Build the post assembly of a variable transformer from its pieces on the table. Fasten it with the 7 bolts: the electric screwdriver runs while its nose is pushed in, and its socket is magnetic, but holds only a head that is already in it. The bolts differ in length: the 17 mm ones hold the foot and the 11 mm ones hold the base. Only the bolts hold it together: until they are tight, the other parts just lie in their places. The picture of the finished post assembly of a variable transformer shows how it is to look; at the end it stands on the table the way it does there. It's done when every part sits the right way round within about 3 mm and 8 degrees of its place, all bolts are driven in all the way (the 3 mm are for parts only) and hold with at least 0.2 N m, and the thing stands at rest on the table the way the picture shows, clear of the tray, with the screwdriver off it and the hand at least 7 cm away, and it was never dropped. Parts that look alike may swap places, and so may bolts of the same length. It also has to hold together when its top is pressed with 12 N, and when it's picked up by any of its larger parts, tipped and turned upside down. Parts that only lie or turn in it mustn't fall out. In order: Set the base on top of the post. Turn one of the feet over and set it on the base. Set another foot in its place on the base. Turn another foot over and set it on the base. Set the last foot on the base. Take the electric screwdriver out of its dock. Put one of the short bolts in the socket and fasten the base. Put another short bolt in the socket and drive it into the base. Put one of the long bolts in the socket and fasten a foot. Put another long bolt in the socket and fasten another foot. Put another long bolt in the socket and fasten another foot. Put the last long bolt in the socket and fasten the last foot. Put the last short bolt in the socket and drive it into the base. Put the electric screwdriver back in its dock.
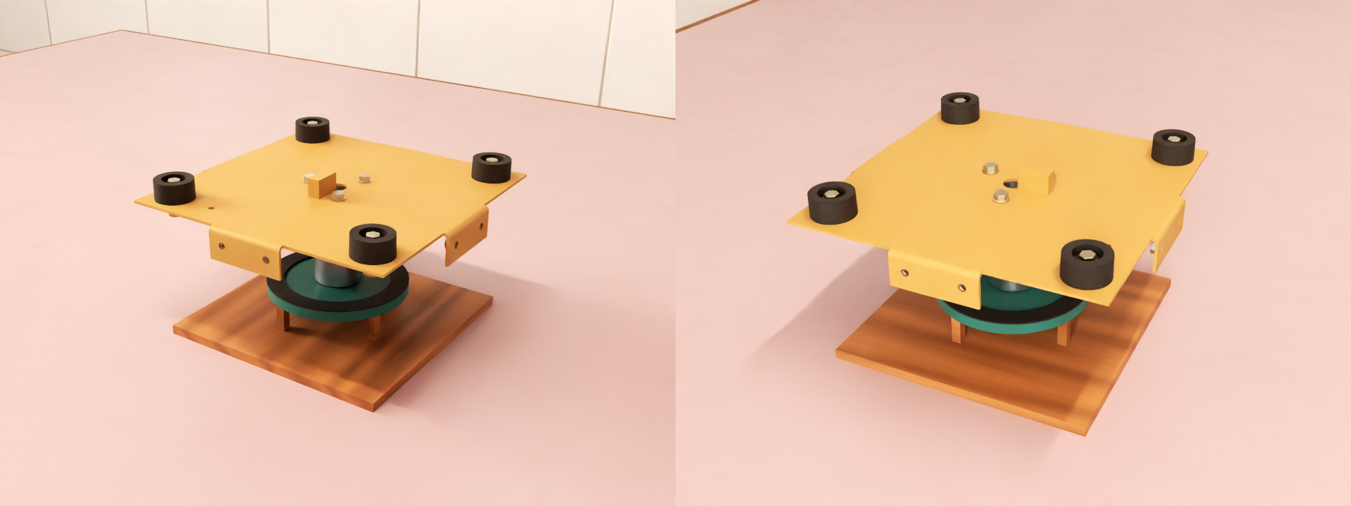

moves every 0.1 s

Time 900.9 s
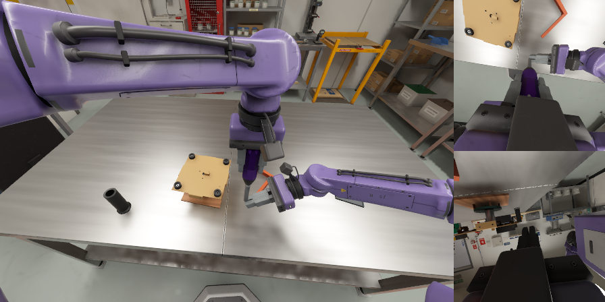C545 R512620316408536487515501401003e622565276 L512577317501600500599499487034e440514272 E497545

L499500500500526500500
L500500500500526500500e493508514
L500499500500526500500
L500499500500526500500
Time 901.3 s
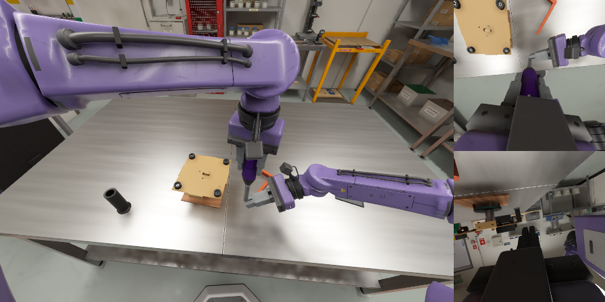C545 R512619316408536487515501401003e622565276 L512577317501600499592499460034e438516275 E497545

L500499500500526500500
L500498500500526500500
L499498500500526500500
L499498500500526500500
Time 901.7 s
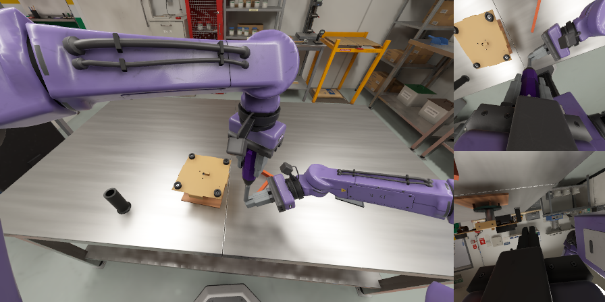C545 R512619316408536487515501401003e622565276 L512578316501600499577499436034e436518279 E497545

L499499500500526500500
L499499499500526501500
L499499499500526501500
L499498499500526501500
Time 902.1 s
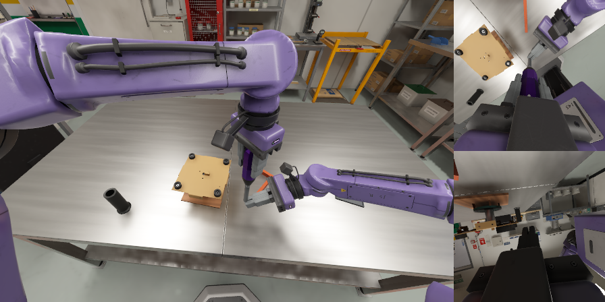C545 R512619316408536487515501401002e622565276 L512578316501600499556499417034e434520282 E497545

L499498500500526500500
L499499500500522500500
L499500500500516501500
L500500500500510501500
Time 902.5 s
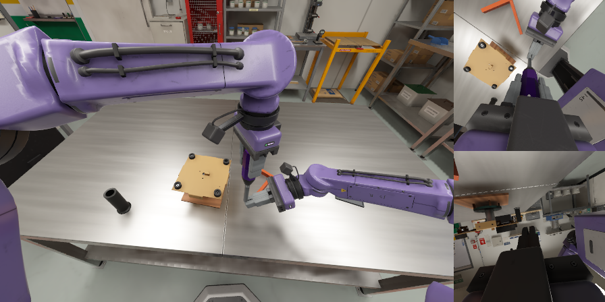C545 R512619316408536487515501401003e622565276 L512578316501600499535499406034e433522284 E497545

L500500500500506501500
hold
hold
L499500499
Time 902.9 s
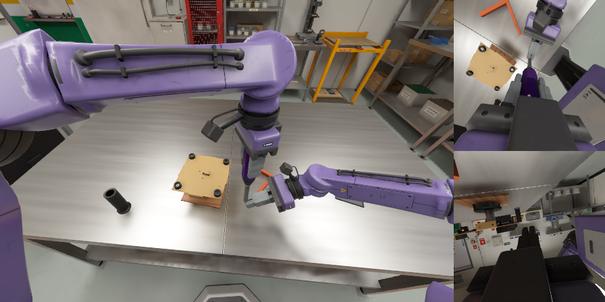C545 R512620316408536487515501401003e622565276 L512578316501600499530498405034e433523285 E497545

hold
hold
hold
hold
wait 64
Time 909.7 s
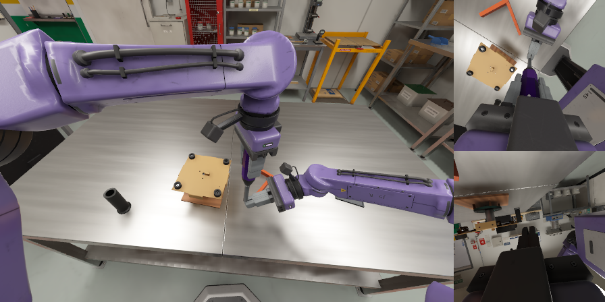C545 R512620316408536487515501401003e622565276 L512578316501600499530499405034e433523285 E497545

R500500500500500501515
R500500500500500501511
R502499500 L498498500
R507499500 L495493499
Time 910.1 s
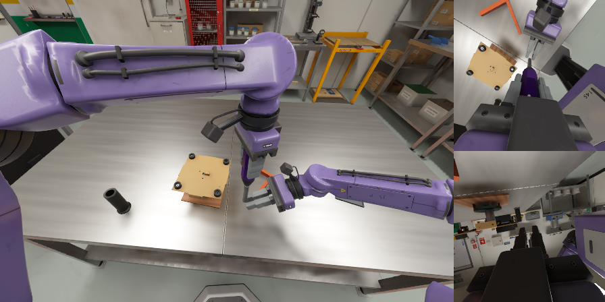C545 R512619316408536487515501401014e622565276 L512578316500600499530499404034e433523285 E497545

R518500501501500499500 L486488502
R532502504501500496500 L473483508
R546505509502500492500 L461481518e471502498
R557506516504499487500 L453483529
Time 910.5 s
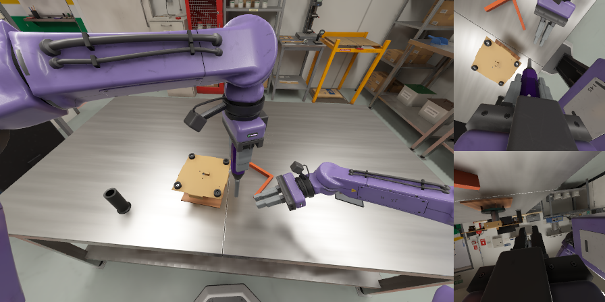C545 R522620318409540487514502401014e625566271 L503574319500600499530499404034e428522284 E497545

R564508521506499482500 L449488537
R568509525507498478500e508503478 L447495543
R571510527507498475496 L448502544
R572511529507498473500 L452508543
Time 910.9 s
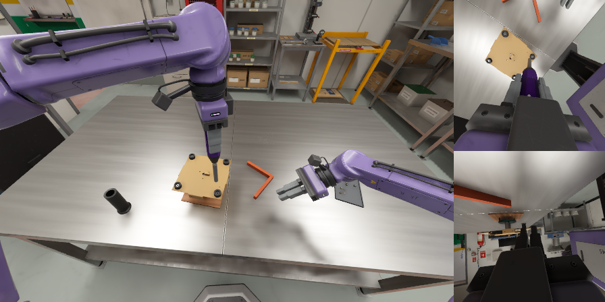C545 R542623326420559490517506402009e628568263 L488573332501600499530499404034e419526285 E497545

R573512529507498473500 L458515539e480519510
R573512529507497472500 L467520532
R573511528508497472500 L476521523
R574510528508497471500 L485519514
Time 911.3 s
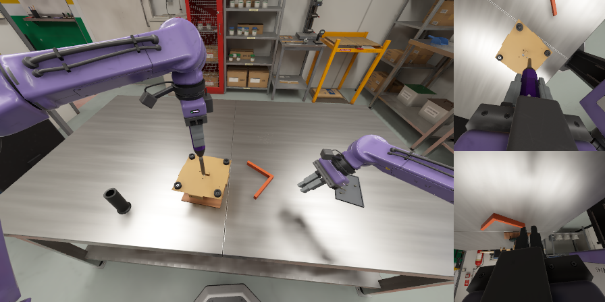C545 R564626334440580494521508403009e628566261 L478578341500600499530499405034e413531287 E497545

R574510529508497471500 L492514506
R574509530507497471500e492480512
R574510531507496471500
R573511531506496471500
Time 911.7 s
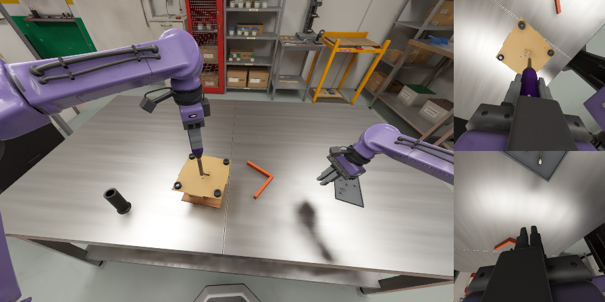C545 R586630344466594499527509404009e626560264 L476581342500600499530499404034e412533289 E497545

R573512530506496470500e489484518 L500499500
R573512530506496470500
R572513530506496471500
R569513529506496472500e488493521
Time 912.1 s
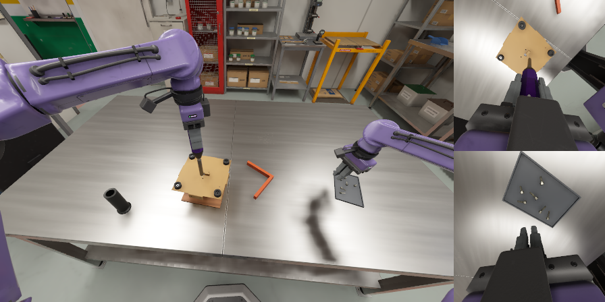C545 R608634353495600504533505406009e623556270 L476581342500600499530499404034e412533289 E497545

R562513526505496474500
R552514521504497478500
R540514516503498483500
R526513511502498489500
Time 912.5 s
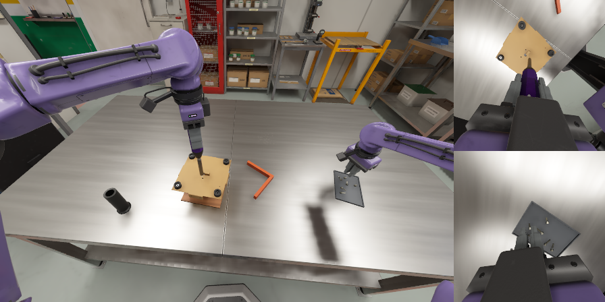C545 R624638359516598508537501407009e619554276 L476581342500600499530499404034e412533288 E497545

R515510506502499493500
hold
R503503501
hold
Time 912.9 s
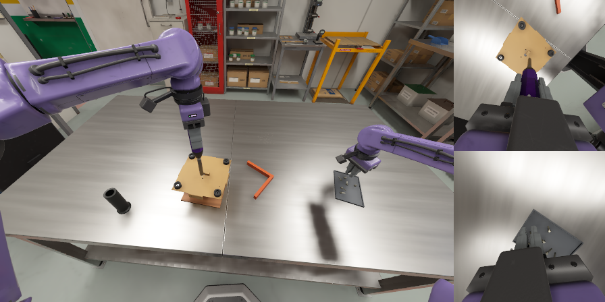C545 R626640361520597509537501407009e618555278 L476581342500600499530499404034e412533289 E497545

hold
hold
hold
hold
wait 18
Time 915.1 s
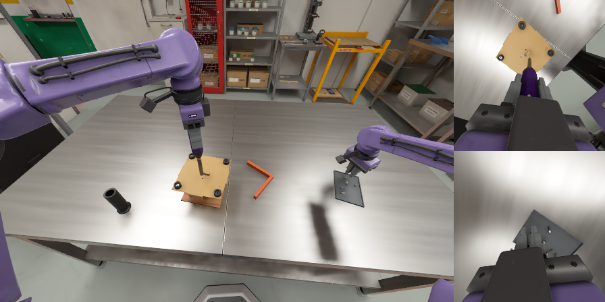C545 R626641361521597509537501407009e618555278 L476581342500600499530499404034e412533289 E497545

hold
hold
hold
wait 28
R500500499500499500500
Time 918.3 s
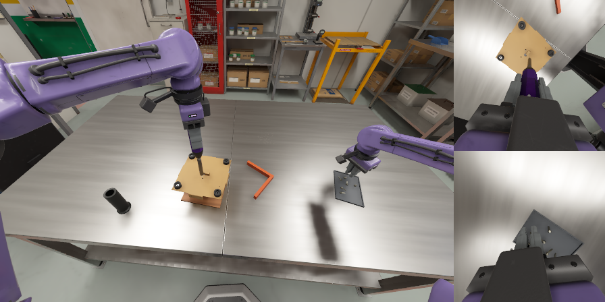C545 R626641361521597509537501407009e618555278 L476581342500600499530499404034e412533289 E497545

R500502499500497500500
R500504499500496500500
R499506500
R499507500
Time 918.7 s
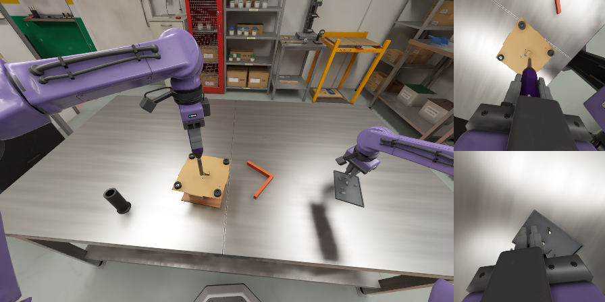C545 R626642361520597510541501409009e619555278 L476581342500600499530499404034e412533289 E497545

R498507500e501505501
R499507499
R499507499
R500507499
